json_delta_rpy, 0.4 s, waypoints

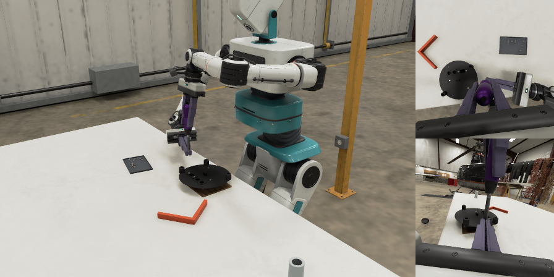R 368 -100 78, 29 95 -14, 96 -30 0, 2. L 373 -89 210, 18 1 -98, 5 -100 0, 33. Base. Camera 1081 1237 751, -48 -79 -38, -85 52 -2

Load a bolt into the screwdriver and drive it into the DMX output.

{"right": {"position": {"x": 0.0, "y": -0.1, "z": 0.4}, "rotation": {"roll": 0.2, "pitch": 0.0, "yaw": 0.1}, "grip": 0.12}, "left": {"position": {"x": -1.1, "y": -0.7, "z": 1.3}, "rotation": {"roll": -0.1, "pitch": 0.6, "yaw": -0.1}, "grip": 0.18}}
